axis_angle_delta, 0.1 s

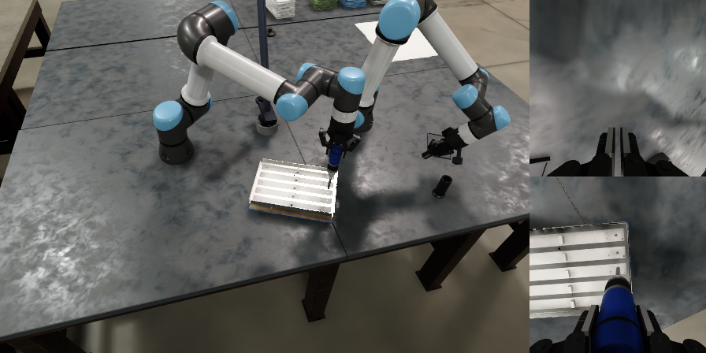R 452 122 247, 0 -1 -100, 50 86 -1, 38. L 403 564 82, -31 -48 -82, -6 -85 52, 5. Camera 1227 -321 1076, -65 16 -74, 24 97 0

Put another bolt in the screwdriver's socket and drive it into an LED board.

right position: 0.0 0.0 0.2; rotation: -0.59 -0.81 -0.04 0.1; gripper: 0.0
left position: -1.3 3.2 0.3; rotation: 0.61 0.28 0.74 14.2; gripper: 0.8
